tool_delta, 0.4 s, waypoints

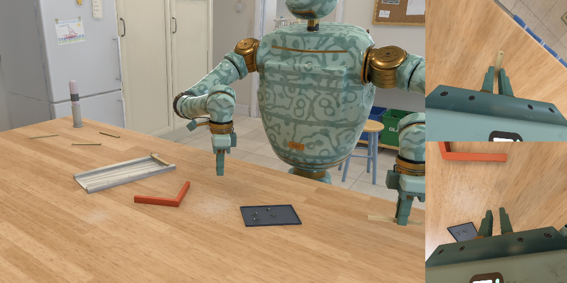R 25 448 1011, -1 100 1, -5 -1 100, 16. L 447 459 762, 0 100 0, -25 0 -97, 11. Base. Camera 1286, 0 33 94, 100 -1 0

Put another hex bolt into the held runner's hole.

R419400516502500444499 L500500500500500500489
